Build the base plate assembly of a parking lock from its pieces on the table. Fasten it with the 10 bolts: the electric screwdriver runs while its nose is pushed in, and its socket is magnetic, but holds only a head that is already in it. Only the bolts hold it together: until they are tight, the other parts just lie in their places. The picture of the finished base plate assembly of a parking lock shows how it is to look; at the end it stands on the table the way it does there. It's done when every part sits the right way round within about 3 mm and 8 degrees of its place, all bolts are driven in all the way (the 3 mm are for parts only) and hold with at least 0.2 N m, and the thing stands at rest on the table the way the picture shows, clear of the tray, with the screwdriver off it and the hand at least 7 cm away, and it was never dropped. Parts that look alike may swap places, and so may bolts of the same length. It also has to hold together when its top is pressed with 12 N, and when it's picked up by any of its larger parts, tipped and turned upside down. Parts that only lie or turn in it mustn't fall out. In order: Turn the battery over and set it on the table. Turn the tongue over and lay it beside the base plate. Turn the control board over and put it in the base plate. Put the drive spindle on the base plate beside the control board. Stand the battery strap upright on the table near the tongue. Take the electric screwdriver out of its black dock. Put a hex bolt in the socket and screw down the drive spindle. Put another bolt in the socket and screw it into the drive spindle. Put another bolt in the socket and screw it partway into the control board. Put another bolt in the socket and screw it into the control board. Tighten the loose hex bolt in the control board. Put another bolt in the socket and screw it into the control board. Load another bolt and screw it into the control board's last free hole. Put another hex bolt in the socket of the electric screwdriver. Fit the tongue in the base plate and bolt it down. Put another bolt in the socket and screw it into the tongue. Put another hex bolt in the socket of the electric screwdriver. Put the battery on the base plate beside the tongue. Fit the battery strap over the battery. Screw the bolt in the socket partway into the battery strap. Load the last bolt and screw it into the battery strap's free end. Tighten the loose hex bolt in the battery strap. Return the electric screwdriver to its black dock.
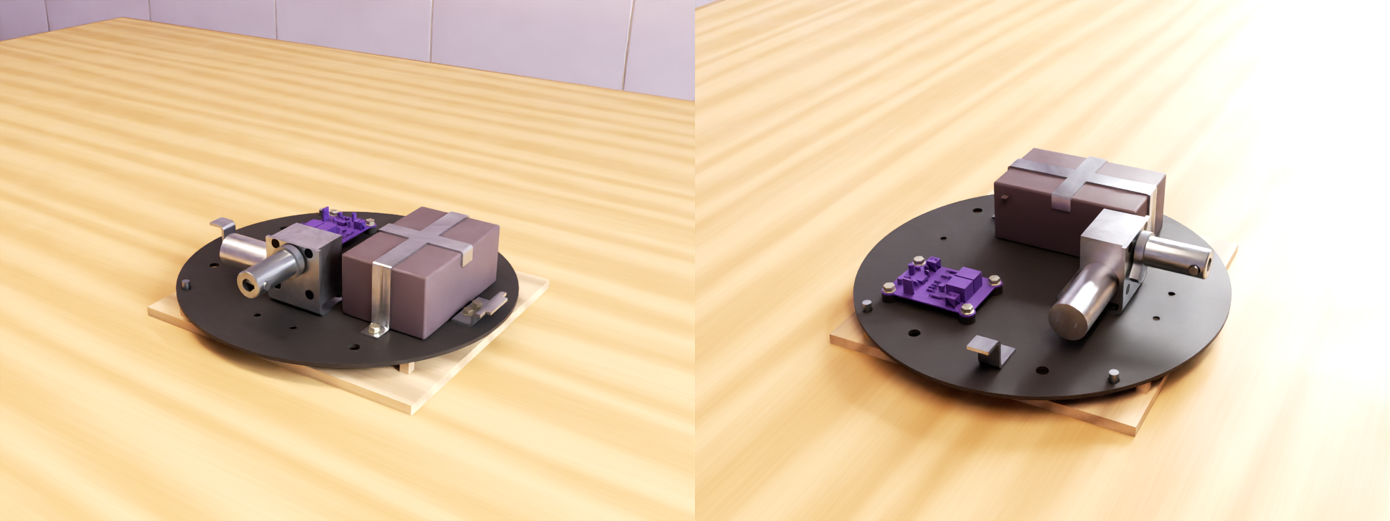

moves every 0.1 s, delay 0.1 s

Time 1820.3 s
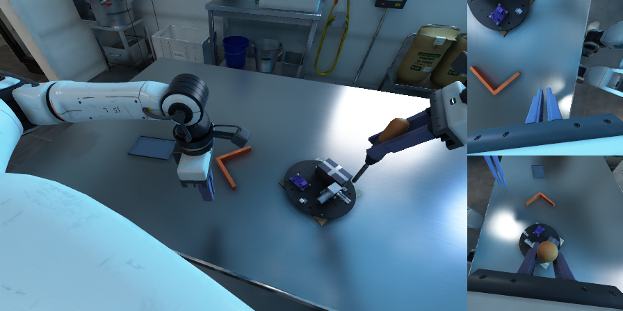C547 R579592341453584526547498588034e603536248 L484613322504600500495500400010e406550324 E533548

R498513503
R498507501
R499502501
hold
R500500500
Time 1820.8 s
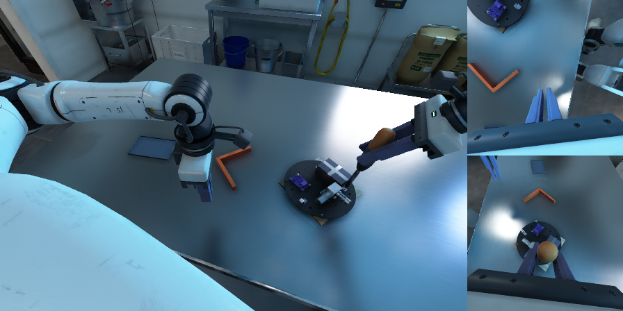C547 R578599343454585526547498588034e601539250 L484613321501600500496500400010e407551325 E533547

hold
hold
hold
hold
hold
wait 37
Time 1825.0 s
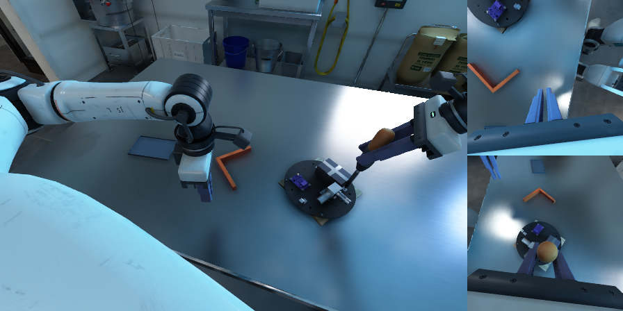C547 R578599343454585526547498588034e601539250 L484613321501600500496500400010e407551324 E533547

hold
hold
hold
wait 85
R501500499
R502501499
